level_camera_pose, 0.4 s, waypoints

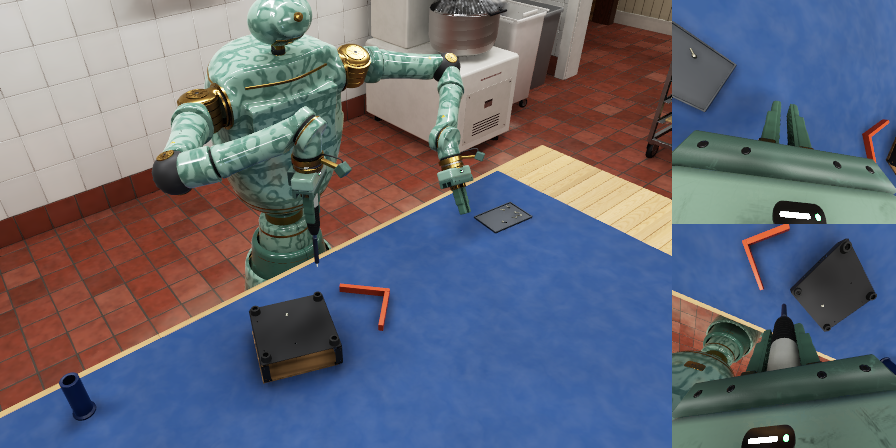R -87 716 1036, 0 100 0, -25 0 -97, 30. L 323 916 1314, 23 79 -57, -65 -31 -69, 11. Base. Camera 1008, -3 59 81, 100 5 0
R478679509500600500475500403030 L581729579523579443435469431011 B500500500

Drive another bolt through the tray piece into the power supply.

R460680494500600500452500413000 L602732589510597477459483411011
